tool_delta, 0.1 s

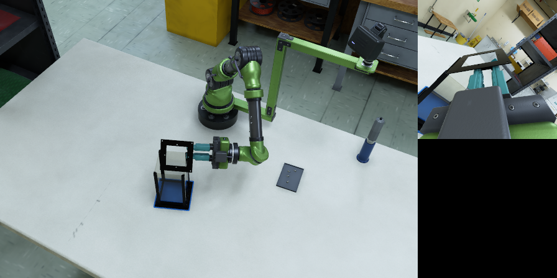R -47 1072 863, -100 -7 -1, 5 -85 53, 19. Camera 1326, 1 76 65, 100 -1 0

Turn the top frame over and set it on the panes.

R507506505504500468491
